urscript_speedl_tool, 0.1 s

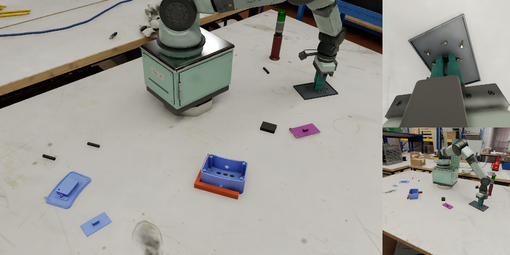R 508 800 1196, 0 100 0, 5 0 -100, 11. Camera 816, 0 65 76, 100 0 0

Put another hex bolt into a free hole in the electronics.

speedl(in_tool([0.000, 0.000, 0.000, 0.00, 0.00, 0.00]), a=5)
rq_move(236)
